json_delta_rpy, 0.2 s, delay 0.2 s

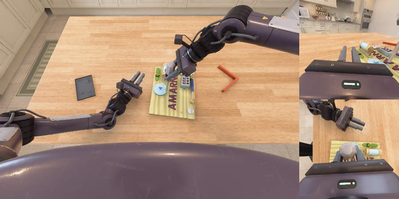R 489 -82 175, 0 57 -82, 100 0 0, 34. L 558 46 80, 87 -50 1, -50 -87 0, 16. Base. Head 0 62. Camera 120 0 637, 47 0 -89, 0 -100 0

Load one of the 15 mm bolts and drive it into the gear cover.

{"right": {"position": {"x": 1.1, "y": 1.9, "z": -2.3}, "grip": 0.00}}
